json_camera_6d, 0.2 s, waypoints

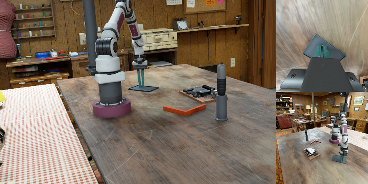R 20 -39 1898, 7 97 25, 99 -4 -11, 6. Camera 450, -7 -97 -25
{"arm": {"position": [0.020, -0.039, 1.898], "rotation": [0.092, -0.252, 0.963, 0.993, -0.044, -0.106], "gripper": 0.006}}

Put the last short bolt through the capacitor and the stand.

{"arm": {"position": [0.020, -0.043, 1.898], "rotation": [0.092, -0.253, 0.963, 0.993, -0.044, -0.106], "gripper": 0.006}}
